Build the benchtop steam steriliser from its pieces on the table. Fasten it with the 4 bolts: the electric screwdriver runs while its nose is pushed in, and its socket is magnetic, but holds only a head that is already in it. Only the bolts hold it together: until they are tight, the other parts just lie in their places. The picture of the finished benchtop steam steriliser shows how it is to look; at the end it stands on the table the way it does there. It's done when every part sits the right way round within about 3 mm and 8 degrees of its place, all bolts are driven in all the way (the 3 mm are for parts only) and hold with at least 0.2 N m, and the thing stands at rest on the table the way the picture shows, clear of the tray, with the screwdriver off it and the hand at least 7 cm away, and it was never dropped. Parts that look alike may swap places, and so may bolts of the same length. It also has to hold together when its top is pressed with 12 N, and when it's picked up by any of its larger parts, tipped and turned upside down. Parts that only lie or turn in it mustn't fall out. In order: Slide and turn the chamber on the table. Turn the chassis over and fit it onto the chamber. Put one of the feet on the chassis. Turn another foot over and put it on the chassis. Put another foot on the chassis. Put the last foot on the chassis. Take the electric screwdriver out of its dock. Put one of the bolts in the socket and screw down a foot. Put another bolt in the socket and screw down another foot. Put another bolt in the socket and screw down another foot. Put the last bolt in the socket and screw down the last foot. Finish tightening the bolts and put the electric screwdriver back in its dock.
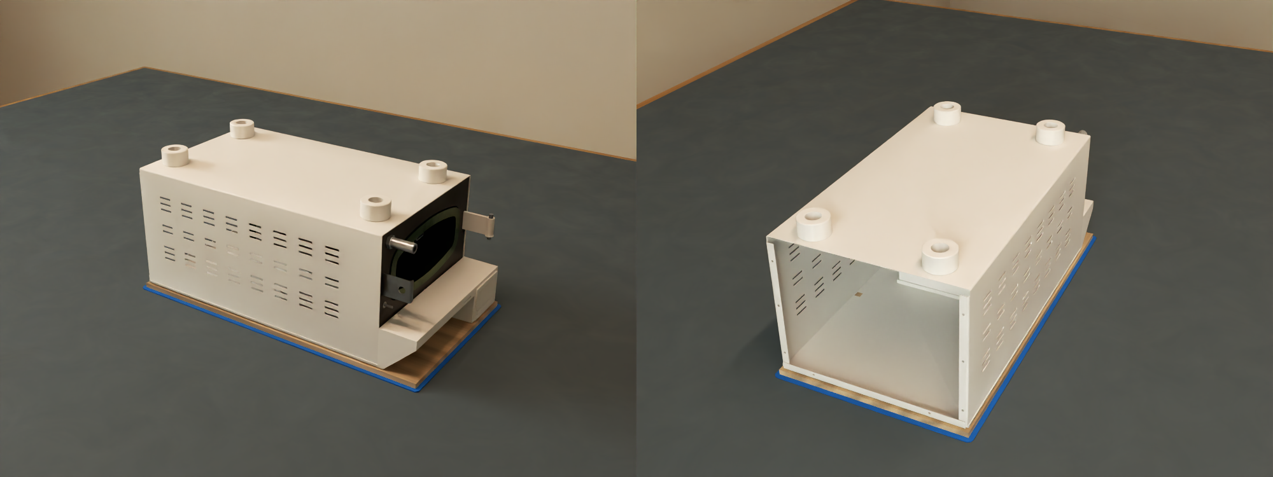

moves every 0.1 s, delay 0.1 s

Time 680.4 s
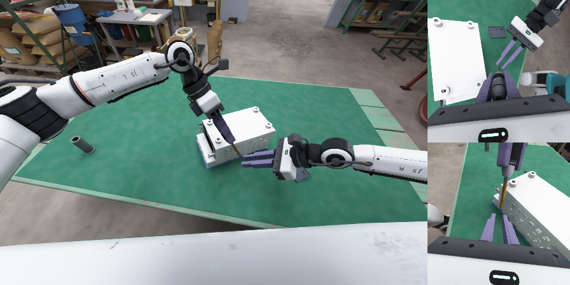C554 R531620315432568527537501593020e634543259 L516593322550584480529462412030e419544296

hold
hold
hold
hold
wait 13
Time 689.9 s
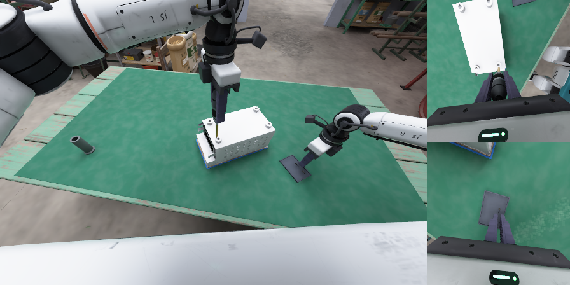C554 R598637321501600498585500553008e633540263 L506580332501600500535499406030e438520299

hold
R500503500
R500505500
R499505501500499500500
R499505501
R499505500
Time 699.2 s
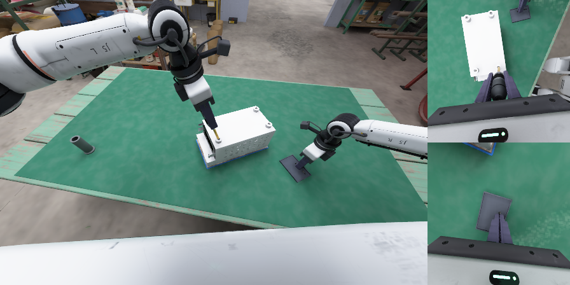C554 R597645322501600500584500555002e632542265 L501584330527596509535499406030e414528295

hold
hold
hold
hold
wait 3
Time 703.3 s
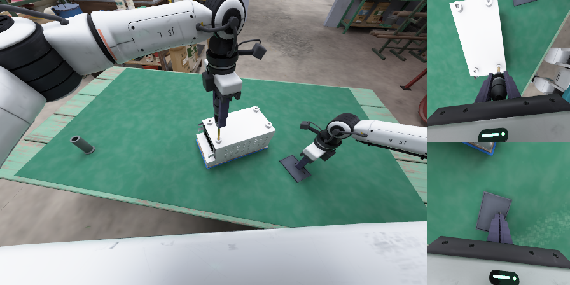C554 R597645322501600500584500555002e632542265 L508585333502600500535499406030e439523300

hold
hold
L500499500500500501500
hold
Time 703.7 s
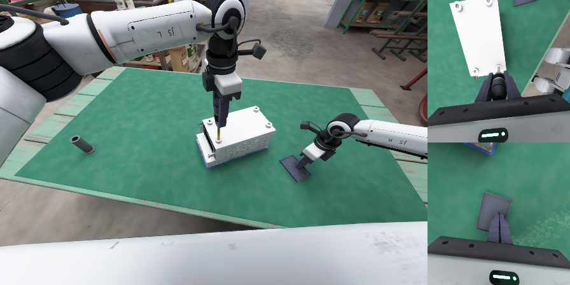C554 R597645322501600500584500555002e632542265 L508585333501600500535500406030e439523300

L501500500
L501502500
L500502500
L500502500
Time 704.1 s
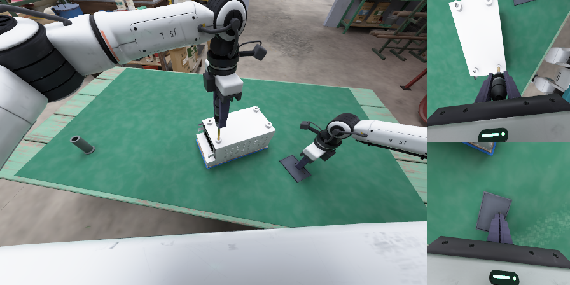C554 R597645322501600500584500555002e632542265 L508586333501600500535500406030e440523300

L500502501
hold
hold
L499502500
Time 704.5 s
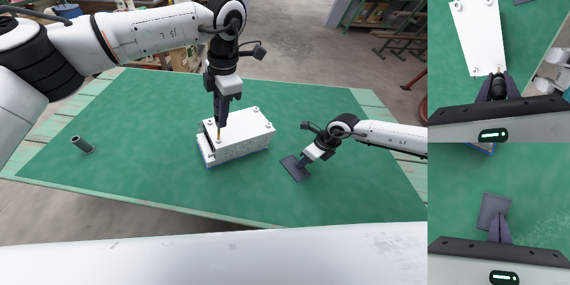C554 R597645322501600500584500555002e632542265 L508586333501600500535499406030e440523300

hold
L499501499
L500501499
L501501499
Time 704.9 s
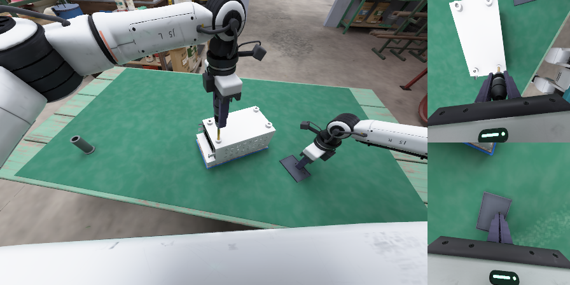C554 R597645322501600500584500555002e632542265 L508586333501600500535500406030e439523300

L502501500
L502501501
L501501502
L499500502
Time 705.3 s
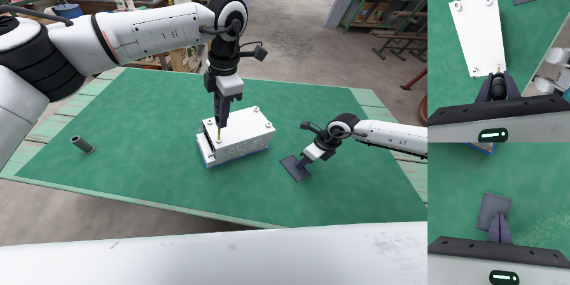C554 R597645322501600500584500555002e632542265 L508586333501600500535499406030e440523300

L498500501
L497501500
L498501499
L499501498
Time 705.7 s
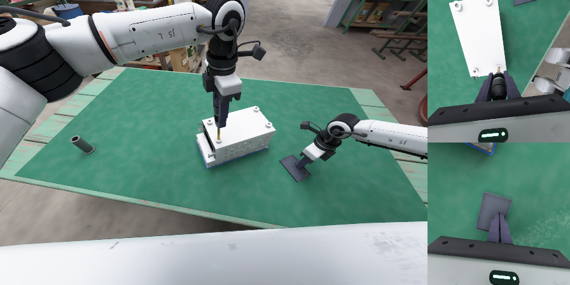C554 R597645322501600500584500555002e632542265 L507586333502600500535500406030e439523300

L501500498
L502500499
L503501501
L502501502
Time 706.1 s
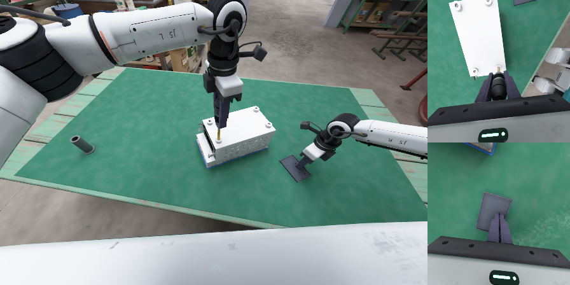C554 R597645322501600500584500555002e632542265 L508586333501600500535500406030e440523300

L500500502
L499500502
L498501502
L497501501
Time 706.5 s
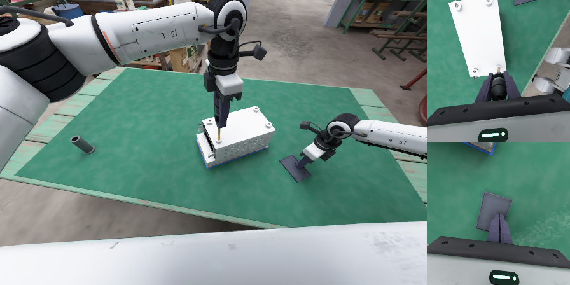C554 R597645322501600500584500555002e632542265 L508586333501600499535499406030e440523300

L499501500
L501501499
hold
hold
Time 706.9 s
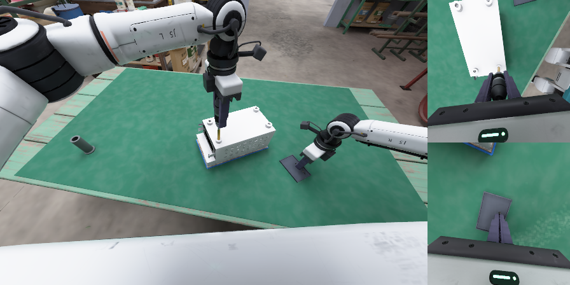C554 R597645322501600500584500555002e632542265 L508586333501600500535500406030e440523300

hold
hold
hold
hold
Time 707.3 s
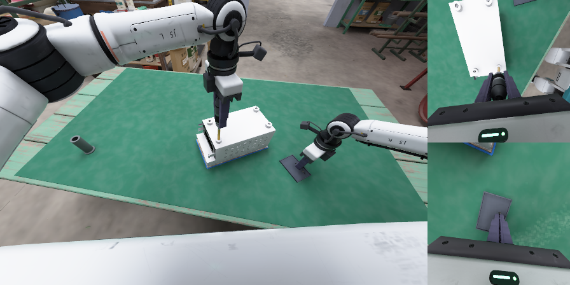C554 R597645322501600500584500555002e632542265 L508586333501600500535500406030e440523300

hold
hold
hold
hold
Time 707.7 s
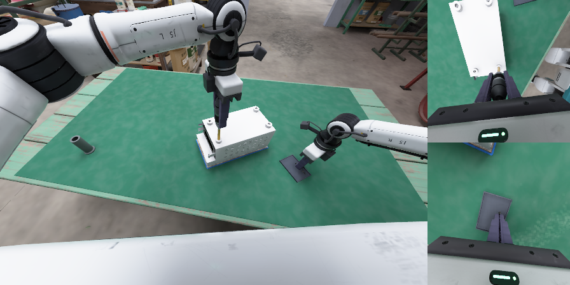C554 R597645322501600500584500555002e632542265 L508586333501600500535500406030e440523300

L499502500
L499503500
L499504500
hold
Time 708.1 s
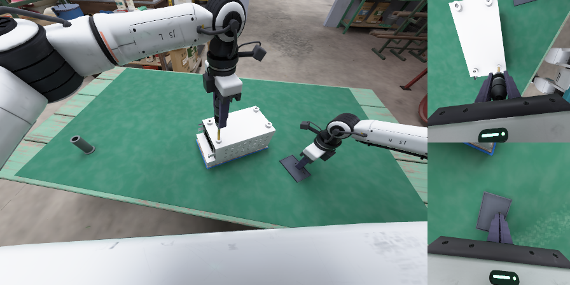C554 R597645322501600500584500555002e632542265 L508586333501600500535500406030e439524300

hold
L499504500
hold
hold
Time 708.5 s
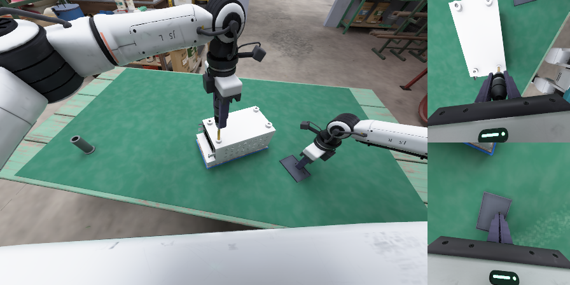C554 R597645322501600500584500555002e632542265 L508587333502600500535500406030e439524300

hold
hold
L499504500
hold
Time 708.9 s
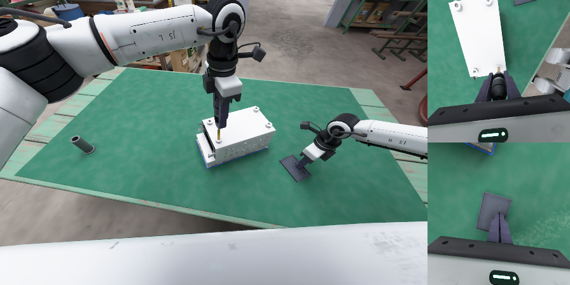C554 R597645322501600500584500555002e632542265 L508587333502600500535500406030e439524300

hold
hold
hold
L500504500
